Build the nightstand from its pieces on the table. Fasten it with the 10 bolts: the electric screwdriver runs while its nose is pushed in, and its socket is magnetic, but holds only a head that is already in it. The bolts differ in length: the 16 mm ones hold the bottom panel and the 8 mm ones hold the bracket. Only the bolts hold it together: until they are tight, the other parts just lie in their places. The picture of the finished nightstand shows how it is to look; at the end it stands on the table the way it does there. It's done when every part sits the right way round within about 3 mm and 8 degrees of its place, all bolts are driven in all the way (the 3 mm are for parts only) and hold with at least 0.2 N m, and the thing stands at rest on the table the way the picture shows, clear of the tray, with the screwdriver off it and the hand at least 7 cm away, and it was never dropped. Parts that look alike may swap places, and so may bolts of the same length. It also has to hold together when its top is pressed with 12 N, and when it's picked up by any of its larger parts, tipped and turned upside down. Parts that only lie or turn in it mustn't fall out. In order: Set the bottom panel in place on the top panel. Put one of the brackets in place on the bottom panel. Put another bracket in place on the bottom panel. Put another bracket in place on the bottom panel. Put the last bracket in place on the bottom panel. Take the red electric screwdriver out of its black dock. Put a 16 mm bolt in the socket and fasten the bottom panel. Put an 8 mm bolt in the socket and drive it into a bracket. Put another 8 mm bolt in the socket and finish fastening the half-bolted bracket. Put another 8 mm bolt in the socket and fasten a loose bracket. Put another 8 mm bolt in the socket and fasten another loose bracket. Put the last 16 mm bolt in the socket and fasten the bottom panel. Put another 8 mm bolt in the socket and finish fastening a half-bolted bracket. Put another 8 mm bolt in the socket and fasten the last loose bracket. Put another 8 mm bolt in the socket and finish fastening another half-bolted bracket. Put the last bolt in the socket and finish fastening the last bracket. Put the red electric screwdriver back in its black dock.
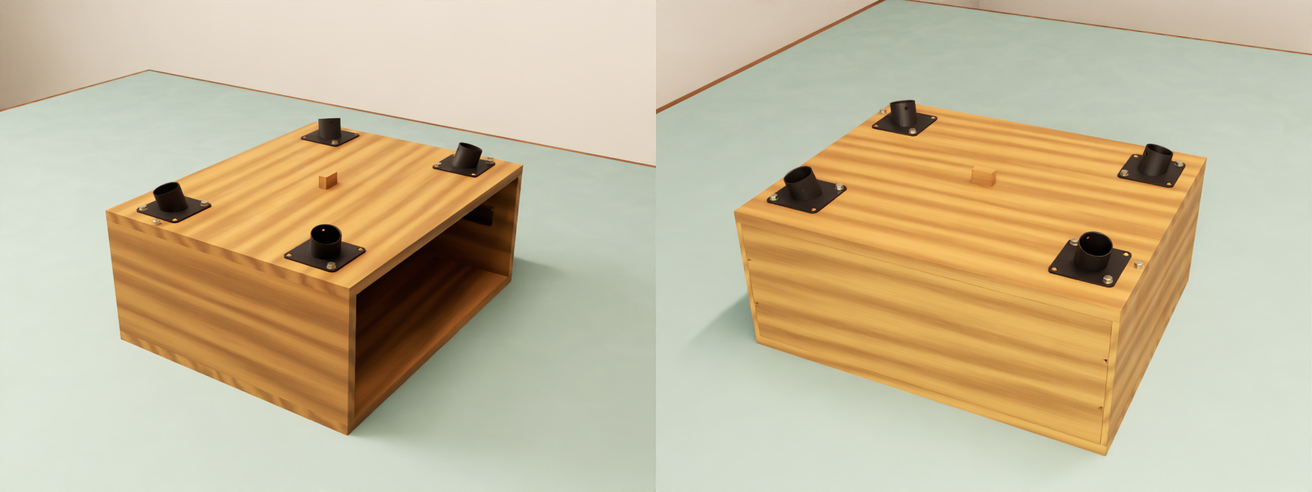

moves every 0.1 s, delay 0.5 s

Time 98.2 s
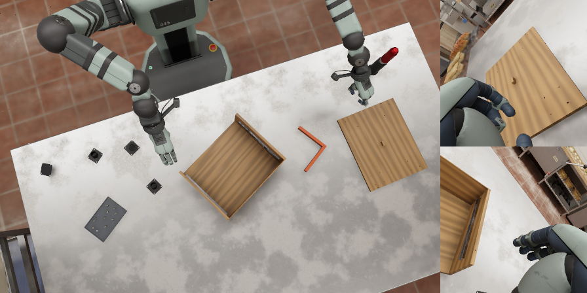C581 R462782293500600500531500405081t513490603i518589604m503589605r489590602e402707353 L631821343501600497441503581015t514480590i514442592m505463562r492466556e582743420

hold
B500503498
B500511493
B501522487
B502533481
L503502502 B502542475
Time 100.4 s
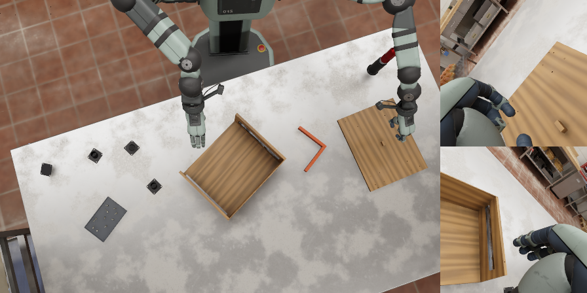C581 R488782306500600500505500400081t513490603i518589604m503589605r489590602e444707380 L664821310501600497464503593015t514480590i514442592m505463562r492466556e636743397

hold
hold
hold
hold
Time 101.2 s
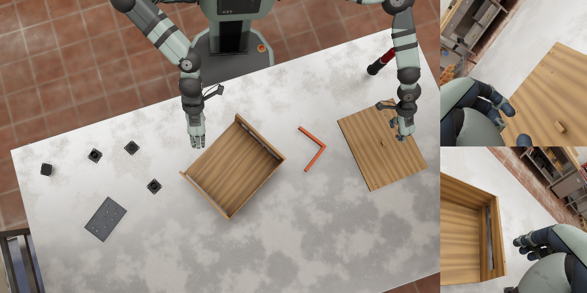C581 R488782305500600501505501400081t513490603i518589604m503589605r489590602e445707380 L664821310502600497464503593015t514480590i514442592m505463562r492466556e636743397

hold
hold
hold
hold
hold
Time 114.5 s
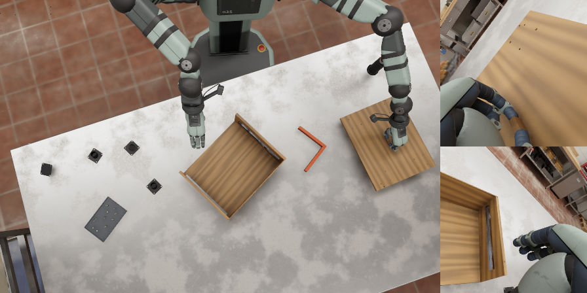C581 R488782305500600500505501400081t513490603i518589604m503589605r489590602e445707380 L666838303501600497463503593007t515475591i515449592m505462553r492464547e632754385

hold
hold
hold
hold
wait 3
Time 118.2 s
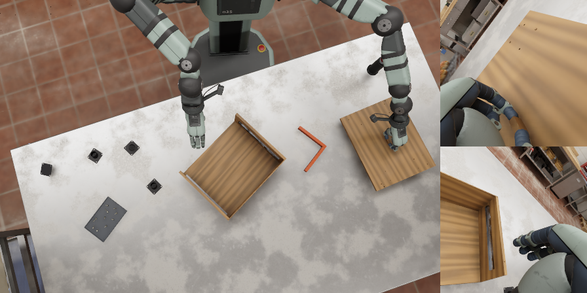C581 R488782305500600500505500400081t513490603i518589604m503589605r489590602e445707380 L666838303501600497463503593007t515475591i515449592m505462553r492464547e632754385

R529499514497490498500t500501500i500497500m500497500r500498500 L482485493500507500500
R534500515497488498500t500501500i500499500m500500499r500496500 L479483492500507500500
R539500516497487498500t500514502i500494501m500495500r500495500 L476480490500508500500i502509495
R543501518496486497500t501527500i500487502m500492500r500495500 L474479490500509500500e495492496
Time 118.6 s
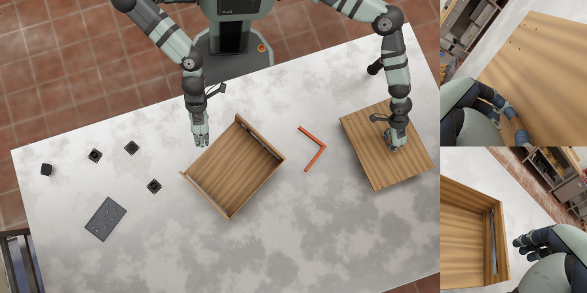C581 R492782307501600500509500400081t513493604i518587605m503588605r490588602e445707380 L664837303501600497466503594007t515475591i515449592m505462553r492464547e632753385

R544501520496485497500t501533498i499482502m500490500 L473478490500509500500
R545500520496484497500t502535493i499480500m500488500r500497500 L473477489500510500500
R544500520495484497500t499491499i500498498r500491500 L473477489500510500500
R544500520495485497500t499483501i501502498m500492500r500489500 L473478489500509500500
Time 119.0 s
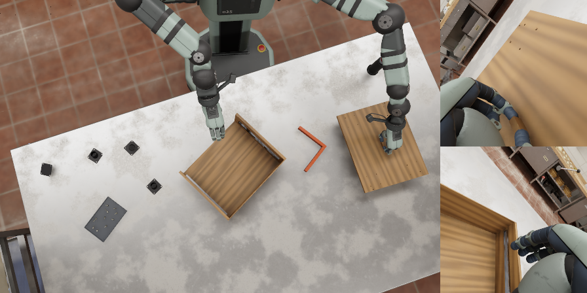C581 R502782311503600496521496402076t513495605i518583606m503586606r490585602e449706380 L658832300501600497473503596007t515475591i515449592m505462553r492464547e631749385

R544500519496485497500m500496500e520505490 L473479489500509500500
R545500519496485497500t500495500i500498499m500494500r500492500 L473478490500510500500
R543500518496486497500m500496500 L474478490500510500500
R540500517496487498500t500501500i500499500m500499500r500499500 L474478490500509500500
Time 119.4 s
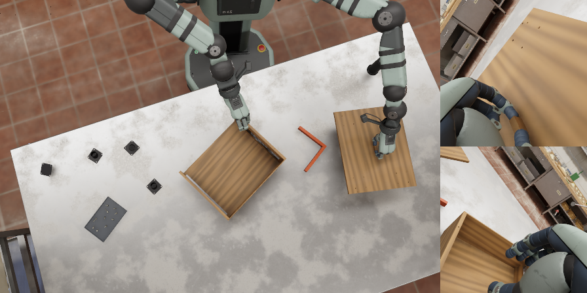C581 R524782319508599491544489411031t513527604i517566608m503575605r490580602e455705379 L646823294500600497488503599006t514475590i515449592m505462553r492464547e628744383

R534500516497488498500t500503500i500497500m500498500r500498500 L474479490500509500500
R529499514497489498500t500504500i500498500r500496500 L475479490500508500500
R523499511497491498500t501516497i500491499m500495499 L478482491500507500500
R519499509498493498500t502527492i500485497m500491498r500496500 L481484493500507500500
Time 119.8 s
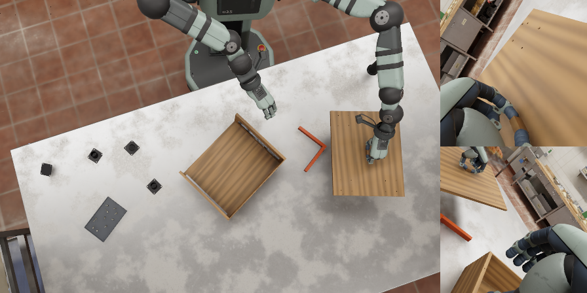C581 R544783326514598487562481424043t512512605i518567606m503568605r490569602e464706376 L635815289500600497502503600006t514475590i515449592m505462553r492464547e624740381

R513499507499496499500t502523493m500491498 L485488495500506500500
R508499505499497499500t499491502i500503501m500500501 L488489496500504500500
R503499503i500509502 L491491498500502500500
R500499502 L493492499500502500500
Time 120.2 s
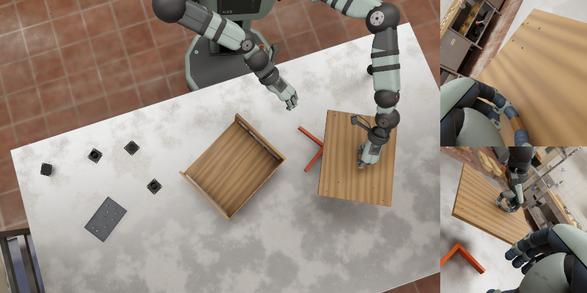C581 R558783332518597486573477436038t513514605i517565605m503565605r490566602e473708374 L625808285499600497514503599006t514475590i515449592m505462553r492464547e620736378

L495494500
hold
hold
hold
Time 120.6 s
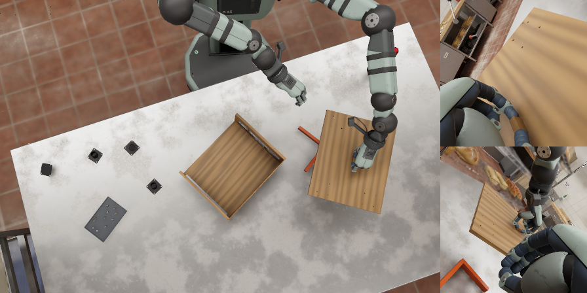C581 R566783335521597485578474443003t514538599i517551603m503556604r490561602e476709373 L618803281499600497523503597006t514475590i515449592m505462553r492464547e616735375

hold
hold
hold
B500500499
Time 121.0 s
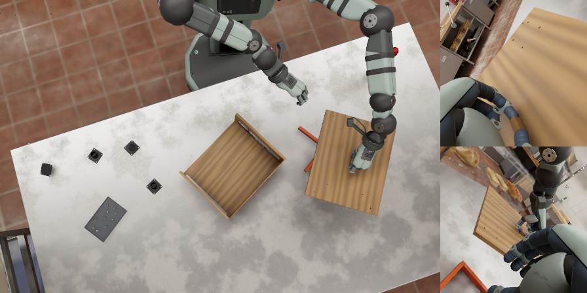C581 R567783335522596485579473444029t512519605i518560605m503561605r490561602e476709373 L616801280499600498526503597006t514475590i515449592m505462553r492464547e615735375

B497498491
Lt501490495 B493496478
B488494463
R496498503 L496495503499500499500 B483491451
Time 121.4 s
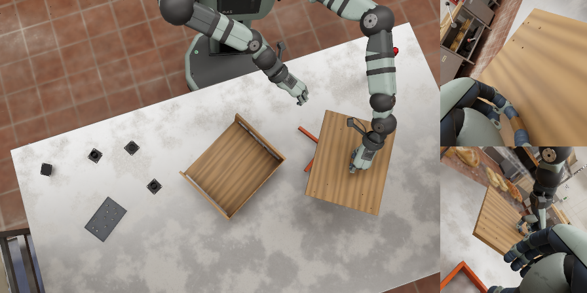C581 R567783335522596485579473444030t512518605i518560605m503561605r490561602e476709373 L616801280499600498526503597006t514475590i515449592m505462553r492464547e615735375

B479489440
B477488432
B475488427
B475488427
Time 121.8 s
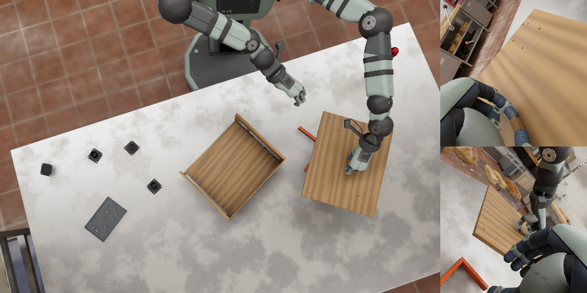C581 R564783335521596484577474442030t512518605i518560605m503561605r490561602e473709376 L611802279499600498528503596006t514475590i515449592m505462553r492464547e612735373

B475488428
B477489433
B481491442
B485492453
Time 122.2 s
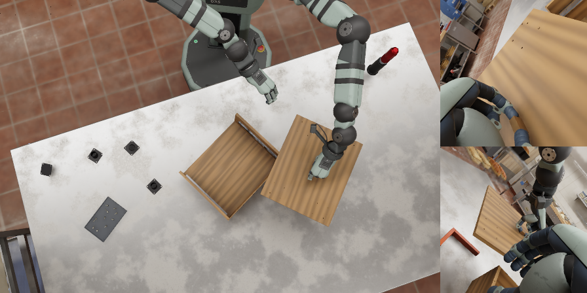C581 R539783337519596480566473430030t512518605i518560605m503561605r490561602e458709393 L577801274499600497544503590006t514475590i515449592m505462553r492464547e595734367

B489494467
B493497481
Lt502490495
hold
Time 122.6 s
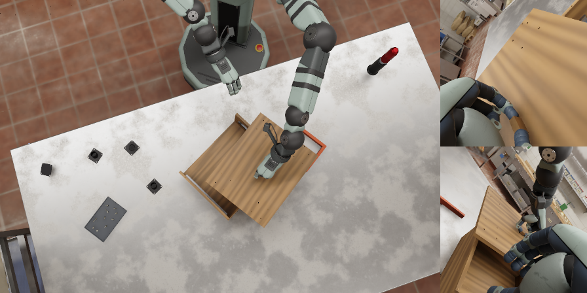C581 R512783346514596477550473417030t512518605i518560605m503561605r490561602e444709417 L535801276498600497562503578006t514475590i515449592m505462553r492464547e572735362

hold
hold
hold
hold
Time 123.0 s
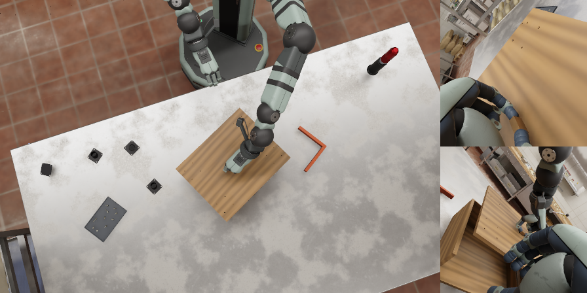C581 R498783352512596476540473413030t512518605i518560605m503561605r490561602e439710430 L514801280498600498570503571006t514475590i515449592m505462553r492464547e560735362

hold
hold
hold
hold
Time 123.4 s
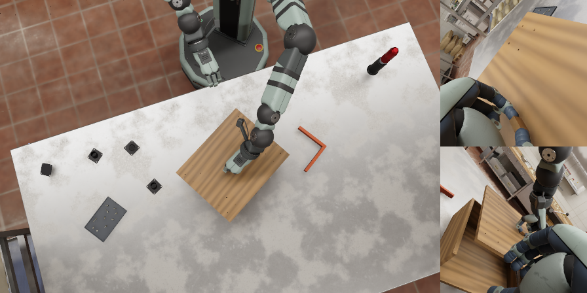C581 R499783351511596476541473413030t512518605i518560605m503561605r490561602e439709430 L514802279498600498570503571006t516475590i515449592m505462553r492464547e560735362

hold
hold
Lt500490495
hold
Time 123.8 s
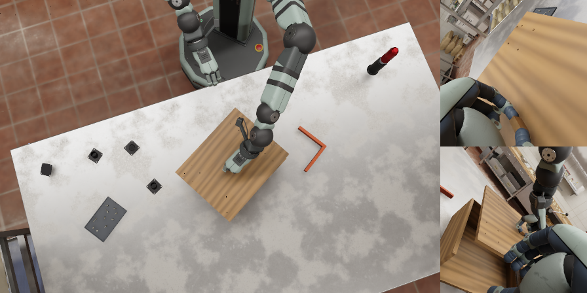C581 R499783352511596476540473413030t512518605i518560605m503561605r490561602e439709430 L514801280498600498570503571006t516475590i515449592m505462553r492464547e560735362

hold
hold
hold
L500499502
L500501502
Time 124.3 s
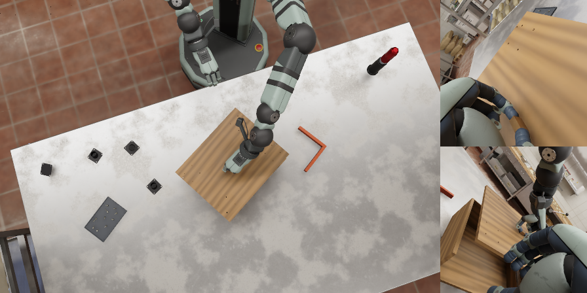C581 R499783352511596476540473413030t512518605i518560605m503561605r490561602e439709430 L514801280498600498570503571006t516475590i515449592m505462553r492464547e560735362

L500504502
L499505503
L499506503
L500507502
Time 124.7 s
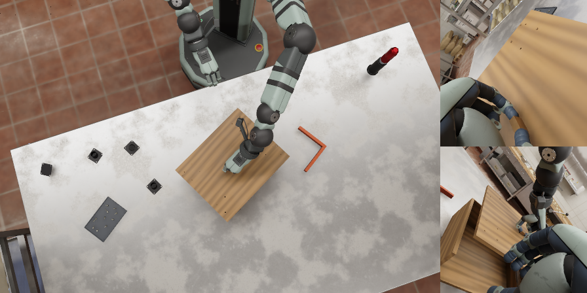C581 R499783352511596476540473413030t512518605i518560605m503561605r490561602e439709430 L514801280498600498570503571006t515475590i515449592m505462553r492464547e560735362

L500508502
L499507503
L499507503
L499506502
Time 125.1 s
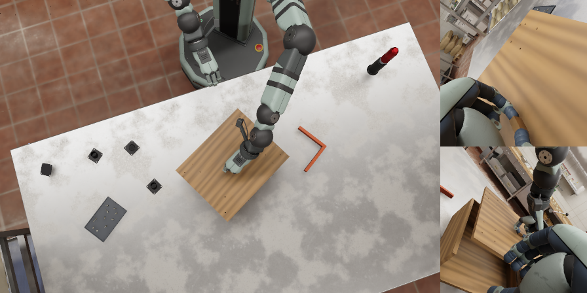C581 R499783352511596476540473413030t512518605i518560605m503561605r490561602e439709430 L514804280498600498570503571006t515475590i515449592m505462553r492464547e560736362

L500504502
L500501502
L500499503
hold
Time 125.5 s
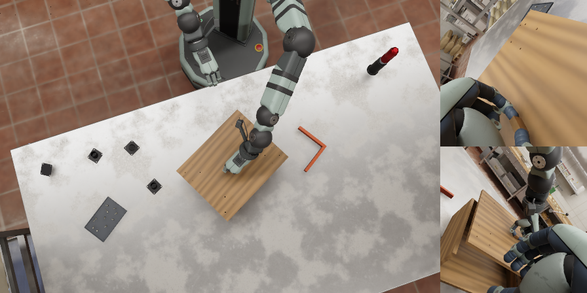C581 R499783352511596476540473413030t512518605i518560605m503561605r490561602e439709430 L514808280498600498570503571006t515475590i515449592m505462553r492464547e560738361

hold
hold
hold
hold
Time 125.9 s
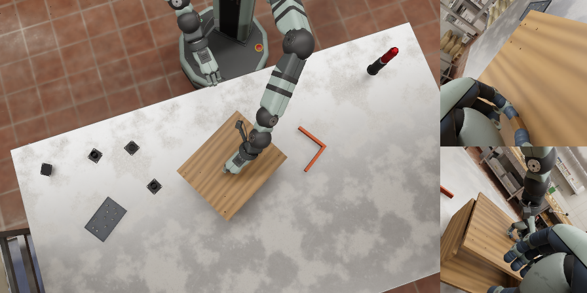C581 R499783352511596476540473413030t512518605i518560605m503561605r490561602e439709430 L514811280498600498570503571006t515475590i515449592m505462553r492464547e560739360

hold
hold
hold
hold
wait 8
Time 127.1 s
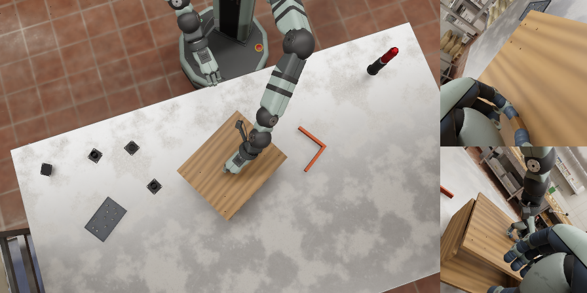C581 R499783352511596476540473413030t512518605i518560605m503561605r490561602e439709430 L514811280498600498570503571006t515475590i515449592m505462553r492464547e561739360

Lt501490495
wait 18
Li501509496
hold
hold
hold
Li502509495
hold
hold
Lt501488494i502511495
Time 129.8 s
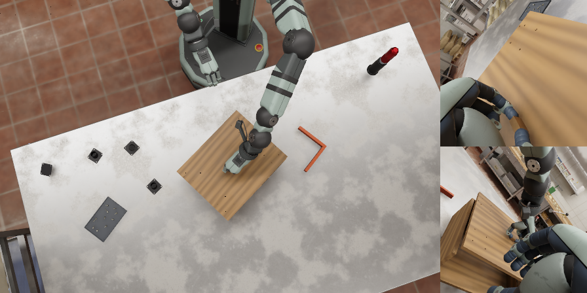C581 R499783352511596476540473413030t512518605i518560605m503561605r490561602e439709430 L514811280498600498570503571006t515474590i515449593m505462553r492464547e561739360

hold
hold
Li501511494
hold
